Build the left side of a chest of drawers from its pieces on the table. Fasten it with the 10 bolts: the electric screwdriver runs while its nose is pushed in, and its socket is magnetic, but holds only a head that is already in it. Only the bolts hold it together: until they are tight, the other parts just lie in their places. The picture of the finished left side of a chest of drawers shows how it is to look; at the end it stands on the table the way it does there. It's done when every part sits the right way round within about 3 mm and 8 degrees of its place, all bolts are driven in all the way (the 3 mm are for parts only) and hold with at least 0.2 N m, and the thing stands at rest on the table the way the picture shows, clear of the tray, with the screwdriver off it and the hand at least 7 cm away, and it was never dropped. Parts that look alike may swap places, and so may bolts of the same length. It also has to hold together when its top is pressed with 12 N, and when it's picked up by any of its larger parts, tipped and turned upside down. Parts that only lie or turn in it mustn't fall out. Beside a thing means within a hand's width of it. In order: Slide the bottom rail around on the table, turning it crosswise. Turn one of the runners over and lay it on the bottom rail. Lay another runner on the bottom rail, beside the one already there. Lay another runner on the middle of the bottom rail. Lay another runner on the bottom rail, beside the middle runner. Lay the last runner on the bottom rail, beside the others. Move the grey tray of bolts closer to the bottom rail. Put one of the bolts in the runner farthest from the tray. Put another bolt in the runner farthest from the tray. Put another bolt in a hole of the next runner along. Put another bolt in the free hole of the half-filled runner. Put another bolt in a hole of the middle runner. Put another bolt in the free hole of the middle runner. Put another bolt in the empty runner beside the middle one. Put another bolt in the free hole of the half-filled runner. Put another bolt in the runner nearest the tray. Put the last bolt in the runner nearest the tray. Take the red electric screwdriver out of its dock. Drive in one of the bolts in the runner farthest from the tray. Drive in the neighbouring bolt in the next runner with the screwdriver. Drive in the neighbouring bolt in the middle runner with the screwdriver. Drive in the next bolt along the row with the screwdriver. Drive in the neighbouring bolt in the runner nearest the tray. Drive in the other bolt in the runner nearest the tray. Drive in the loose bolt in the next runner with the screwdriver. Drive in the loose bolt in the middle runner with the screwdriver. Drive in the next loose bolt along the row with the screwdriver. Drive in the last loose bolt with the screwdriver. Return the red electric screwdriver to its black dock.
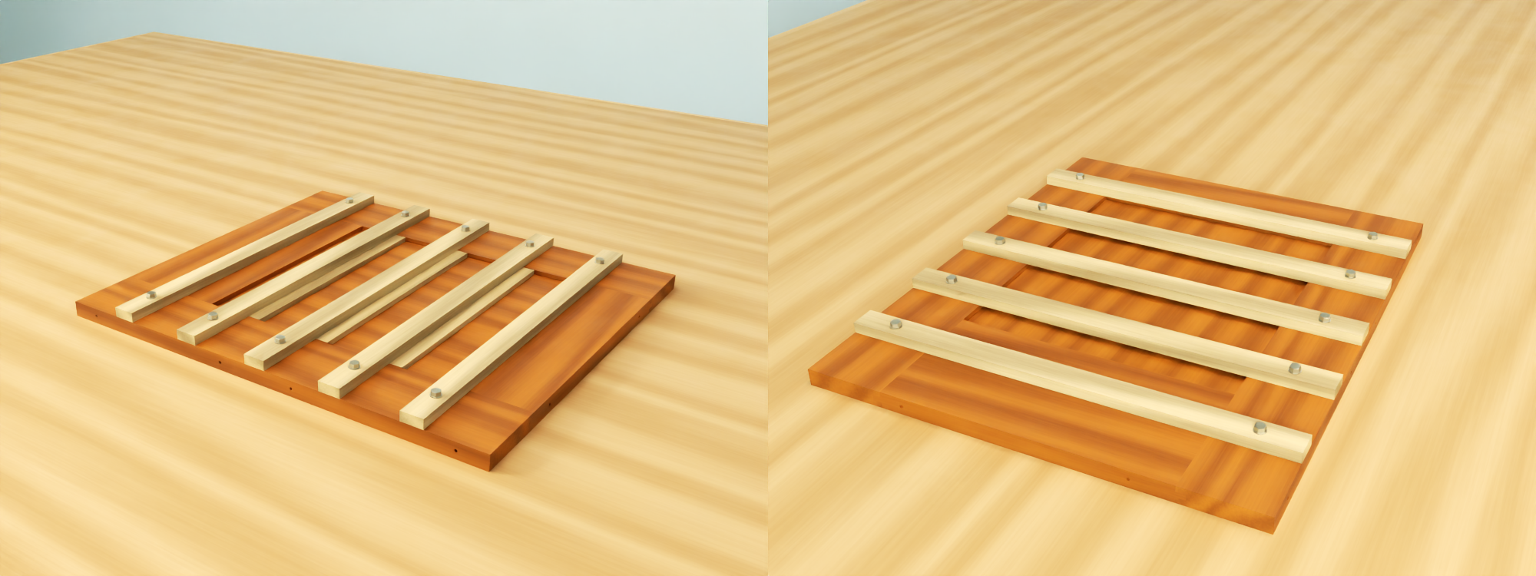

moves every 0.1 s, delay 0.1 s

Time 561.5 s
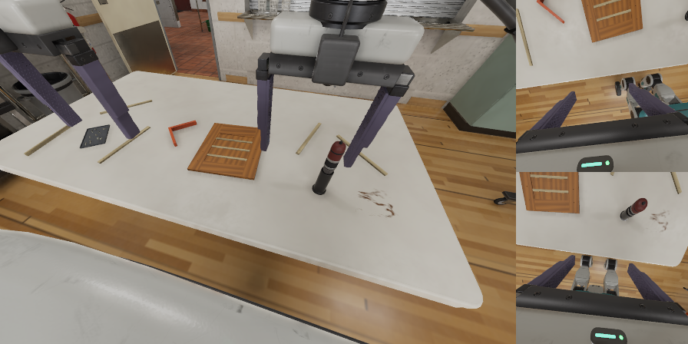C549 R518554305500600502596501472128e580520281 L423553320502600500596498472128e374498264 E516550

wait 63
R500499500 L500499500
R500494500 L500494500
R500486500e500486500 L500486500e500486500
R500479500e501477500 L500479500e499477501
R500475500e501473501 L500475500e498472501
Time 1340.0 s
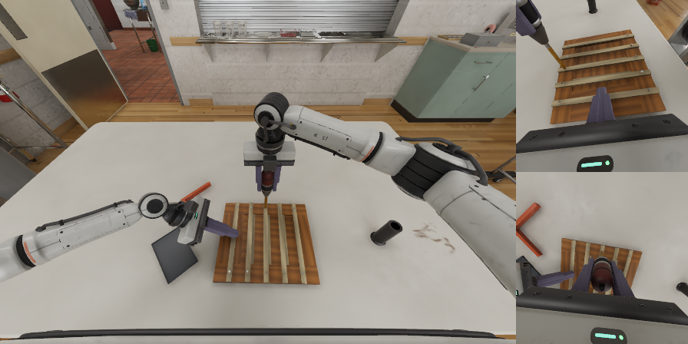C547 R505616335499600502600501500037e570559302 L478645310572570499498501400000e378578261 E500548

hold
R501506500
hold
hold
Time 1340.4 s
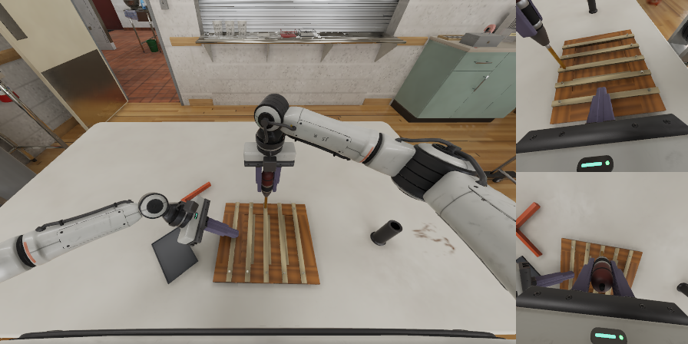C547 R505616335499600502600501500037e570559302 L478645310572570499498501400000e378578261 E500548

hold
R501506501
hold
hold
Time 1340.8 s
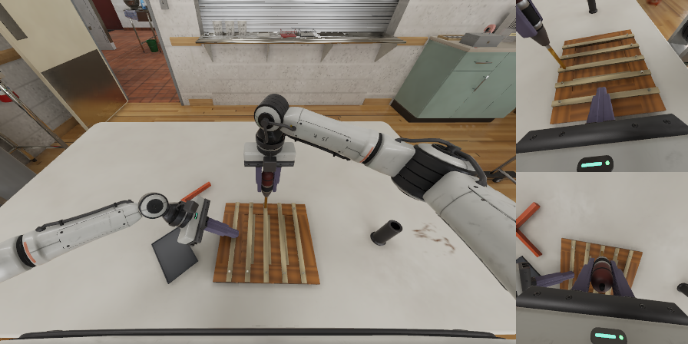C547 R505617335499600501600501500037e570559302 L478645310572570499498501400000e378578261 E500548

hold
R501506500
hold
hold
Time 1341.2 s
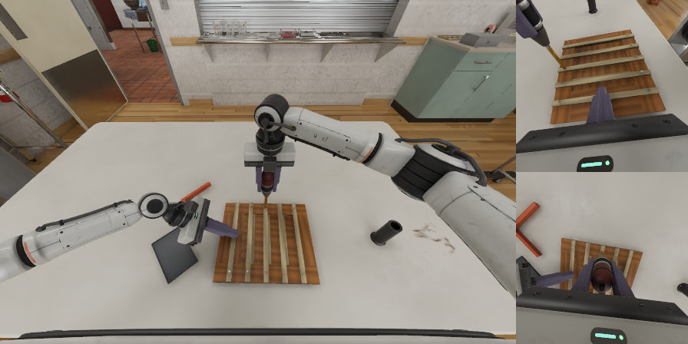C547 R505617335499600502600501500037e570559302 L478645310572570499498501400000e378578261 E500548

hold
R501506500
hold
hold
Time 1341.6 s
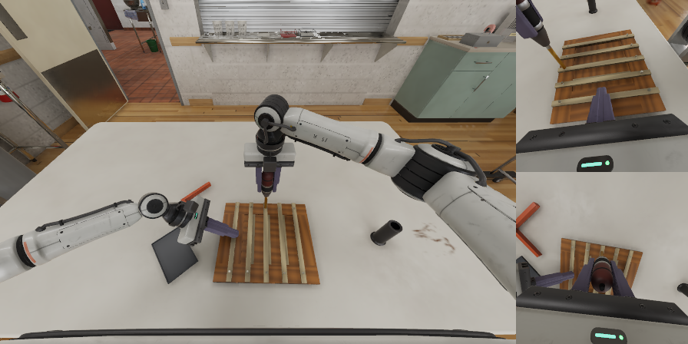C547 R505617335499600502600501500037e570559302 L478645310572570499498501400000e378578261 E500548

hold
R501506500
hold
hold
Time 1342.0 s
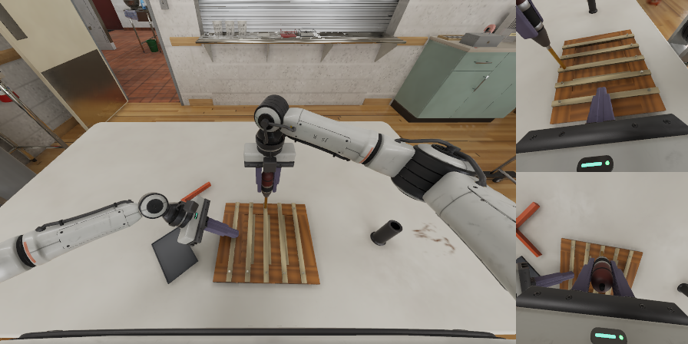C547 R505617335499600502600501500037e570559302 L478645310572570499498501400000e378578261 E500548

R501506501
hold
R501506500
hold
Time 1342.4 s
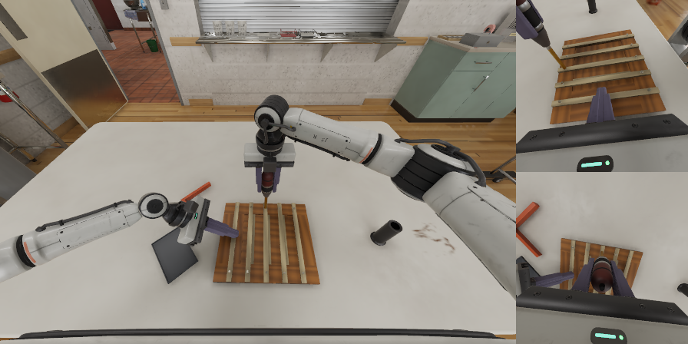C547 R505617335499600501600501500037e570560302 L478645310572570499498501400000e378578261 E500548

R501506500
hold
hold
R501506500
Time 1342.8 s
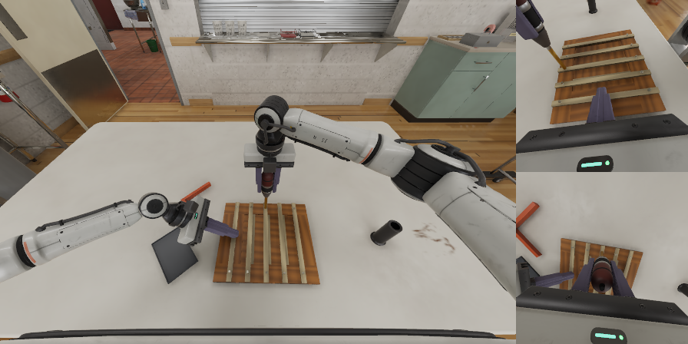C547 R505617335499600502600501500037e570560302 L478645310572570499498501400000e378578261 E500548

hold
hold
R501506500
hold
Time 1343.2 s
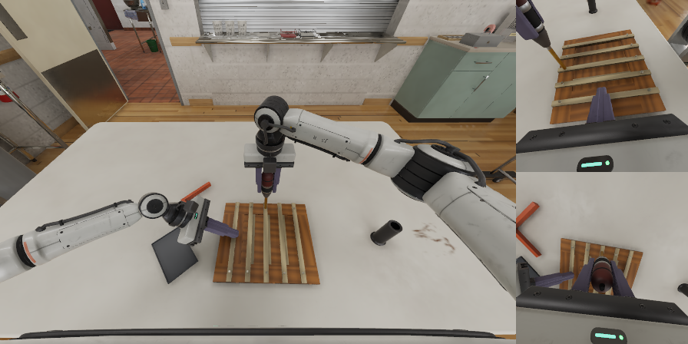C547 R505617335499600502600501500037e570560302 L478645310572570499498501400000e378578261 E500548

hold
R501506500
hold
R501507500
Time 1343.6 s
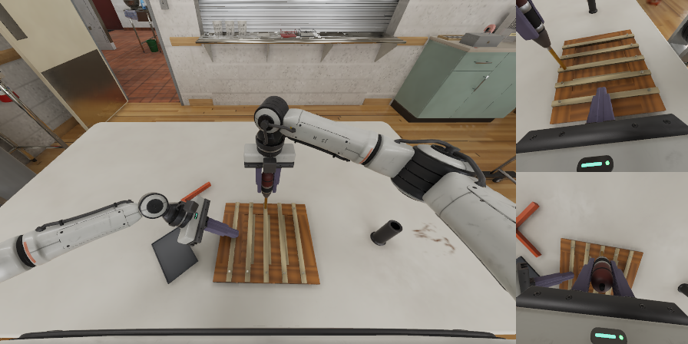C547 R505617335499600502600501500037e570560302 L478645310572570499498501400000e378578261 E500548

hold
hold
hold
hold
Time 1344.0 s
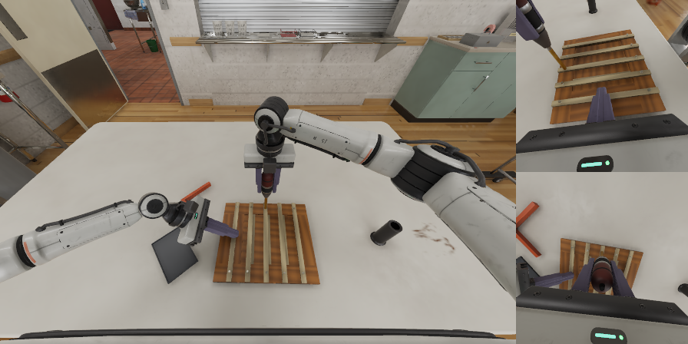C547 R505618335499600502600501500037e570560302 L478645310572570499498501400000e378578261 E500548

hold
hold
hold
hold
